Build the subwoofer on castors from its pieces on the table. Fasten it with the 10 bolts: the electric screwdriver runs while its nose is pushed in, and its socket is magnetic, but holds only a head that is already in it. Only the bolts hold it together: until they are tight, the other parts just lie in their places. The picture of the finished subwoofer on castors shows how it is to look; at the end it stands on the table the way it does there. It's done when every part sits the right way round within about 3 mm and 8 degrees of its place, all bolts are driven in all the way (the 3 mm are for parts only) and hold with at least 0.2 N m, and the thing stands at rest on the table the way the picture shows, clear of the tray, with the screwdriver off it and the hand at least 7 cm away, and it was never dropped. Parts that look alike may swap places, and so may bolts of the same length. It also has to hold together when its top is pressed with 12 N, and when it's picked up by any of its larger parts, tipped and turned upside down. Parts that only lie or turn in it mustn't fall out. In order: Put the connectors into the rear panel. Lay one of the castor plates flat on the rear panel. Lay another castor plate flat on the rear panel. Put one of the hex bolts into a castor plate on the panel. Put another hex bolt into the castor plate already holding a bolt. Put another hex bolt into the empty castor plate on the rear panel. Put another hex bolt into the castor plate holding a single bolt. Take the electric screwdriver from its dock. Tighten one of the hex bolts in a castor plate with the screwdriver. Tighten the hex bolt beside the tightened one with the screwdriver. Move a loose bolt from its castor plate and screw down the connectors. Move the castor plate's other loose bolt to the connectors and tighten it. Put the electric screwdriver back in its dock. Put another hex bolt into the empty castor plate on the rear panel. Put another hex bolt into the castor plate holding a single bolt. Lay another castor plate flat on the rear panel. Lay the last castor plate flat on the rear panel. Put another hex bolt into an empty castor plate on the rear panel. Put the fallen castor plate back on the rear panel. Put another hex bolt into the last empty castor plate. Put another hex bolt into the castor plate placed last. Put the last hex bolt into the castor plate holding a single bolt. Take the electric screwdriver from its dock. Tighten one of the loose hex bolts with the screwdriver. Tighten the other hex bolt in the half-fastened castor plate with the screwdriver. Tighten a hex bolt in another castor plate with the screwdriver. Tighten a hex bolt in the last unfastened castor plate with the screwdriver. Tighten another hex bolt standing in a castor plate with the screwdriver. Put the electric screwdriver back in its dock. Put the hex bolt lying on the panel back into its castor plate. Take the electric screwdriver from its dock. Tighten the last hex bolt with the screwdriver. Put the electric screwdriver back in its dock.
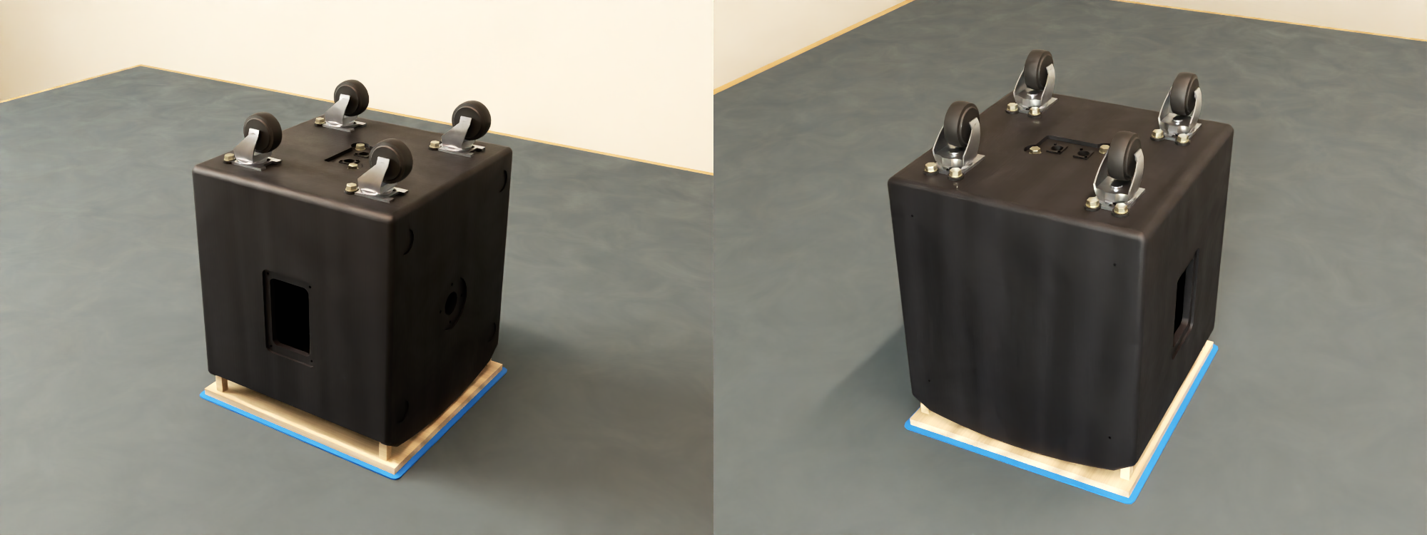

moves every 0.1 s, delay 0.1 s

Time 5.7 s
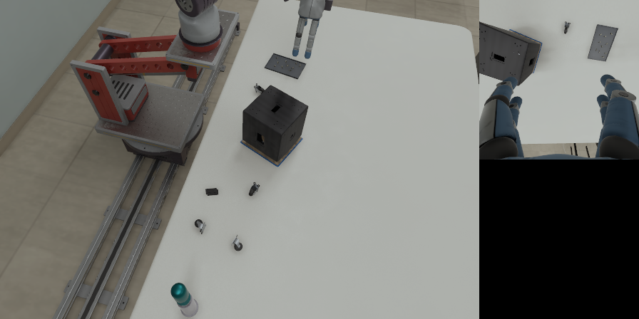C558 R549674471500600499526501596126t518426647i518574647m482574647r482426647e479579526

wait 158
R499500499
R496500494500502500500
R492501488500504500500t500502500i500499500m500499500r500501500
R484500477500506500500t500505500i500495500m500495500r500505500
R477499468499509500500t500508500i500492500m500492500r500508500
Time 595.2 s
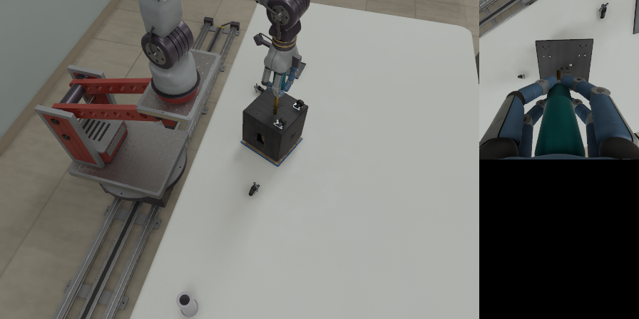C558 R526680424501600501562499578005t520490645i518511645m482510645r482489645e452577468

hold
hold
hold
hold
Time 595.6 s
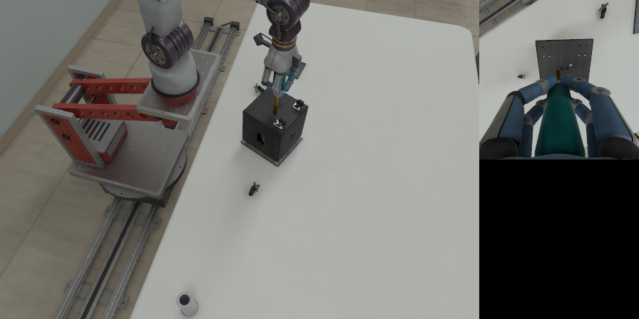C558 R526680424501600501562499578005t520490645i518511645m482510645r482489645e452577468

hold
R499499500
R498496497
R495493489
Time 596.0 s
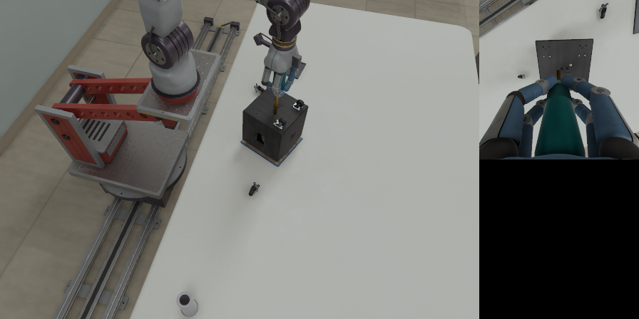C558 R526679424501600501562499578005t520490645i518511645m482510645r482489645e452577468

R491492479t499508496r500513494
R486491469t499507497i500485493m500487494
R484495463r500512494
R481498460t499507497i500487494m500489495
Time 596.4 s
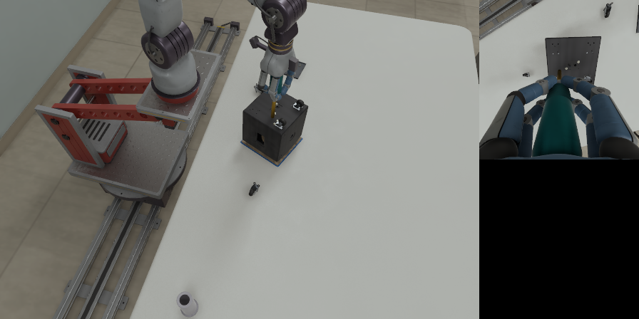C558 R523677417501600501562498578005t520490645i518511645m482510645r482489645e452577467

R479500457
R478500455i500488494m500490495r500511494
R478500453t499506497r500511495
R478499452
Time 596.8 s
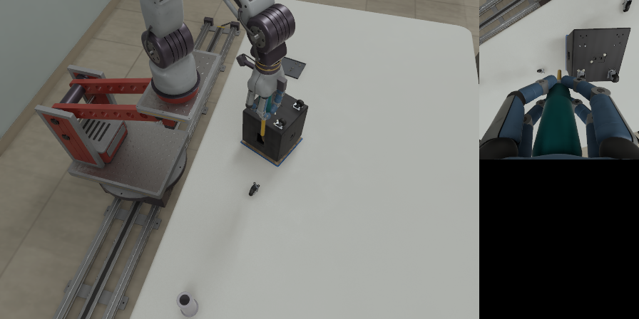C558 R514677399501600501562498578005t520490645i518511645m482510645r482489645e453578461

R479499452
R480499453t499507496m500489495r500512494
R480500454t499508496i500487494r500513494
R479503454m500488494
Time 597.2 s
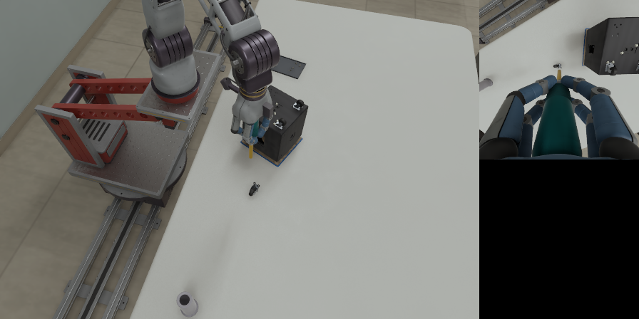C558 R506677379501600501562498578006t520489645i518511645m482510645r482489645e456580451

R479505453t499509496i500485493m500487494r500515493
R480504453
R480502452
R478501451r500514493
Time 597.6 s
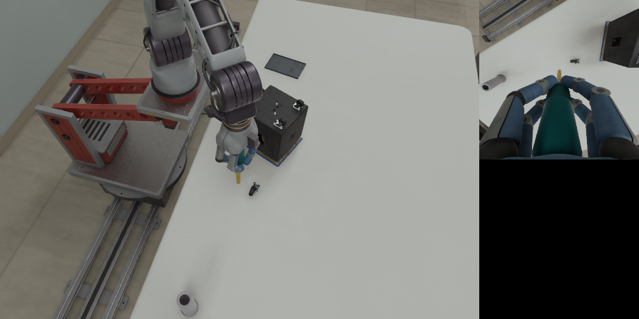C558 R497678359501600502562498578005t520490645i518511645m482510645r482489645e458584438

R476502450499500500500i500486493
R475502452t499508496m500488494
R476503453
R479502456
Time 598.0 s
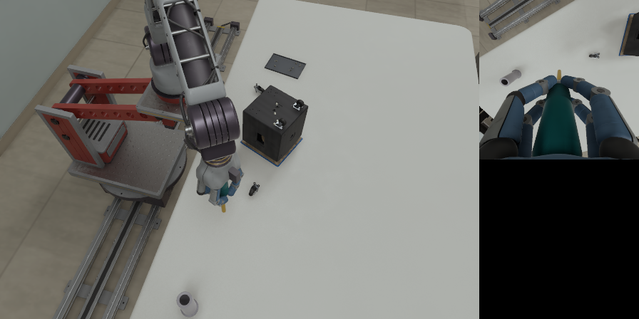C558 R488679339501600501562498578005t520490645i518511645m482510645r482489645e458591424

R482502458
R482503456
R481506453499500500500
R480508452
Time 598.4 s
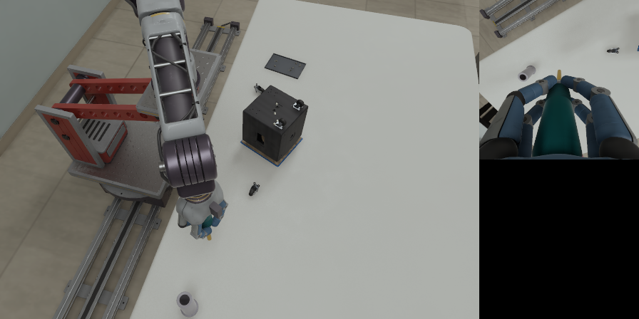C558 R480681320501600501562498578005t520490645i518511645m482510645r482489645e457600409

R479509453
R479511455
R480512460
R485514468
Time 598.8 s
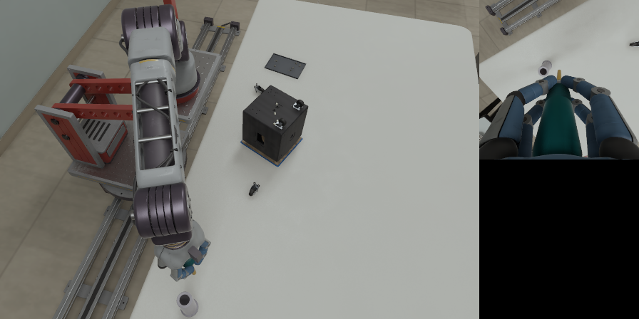C558 R471685300501600501562499578005t520490645i518510645m482510645r482489645e455616392

R489516477
R494520489
R497522497
R500522500
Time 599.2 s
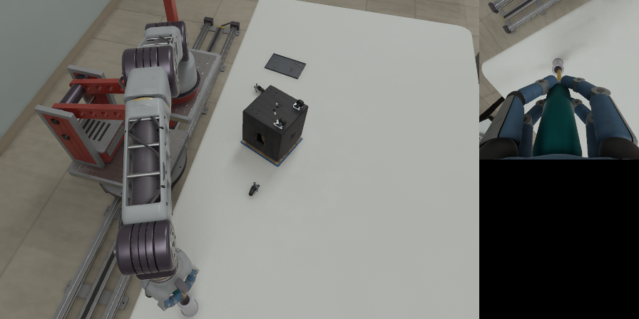C558 R466692290501600501562499578005t520490645i518510645m482510645r482489645e453629383

R501521500
R501521500
R500521500i500486494
R500522500
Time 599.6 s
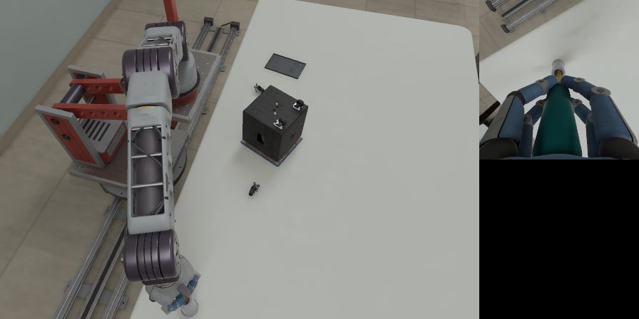C558 R466701290501600501562499578005t520490645i518510645m482510645r482489645e453630383

R500521500
R500522500
R499522500i500487494
R500521499
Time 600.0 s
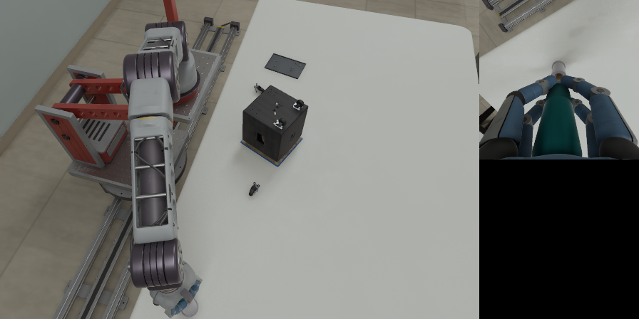C558 R466711290501600501562499578005t520490645i518510645m482510645r482489645e453632382

R500517500
R501511500
R500505501
R500502500
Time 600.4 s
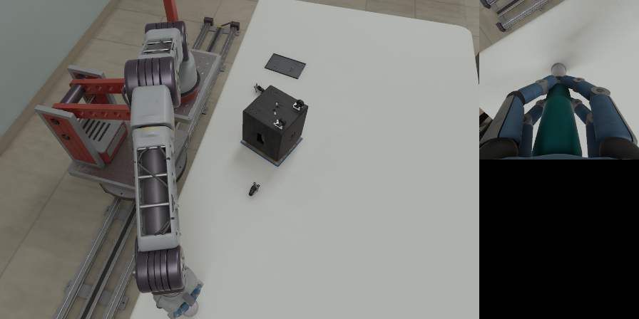C558 R466719290501600501562499578005t520490645i518510645m482510645r482489645e453634381

hold
R500499500
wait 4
R500500500t499505498i500492497m500493497r500509496
Rt500501500i500499500m500499500r500502500
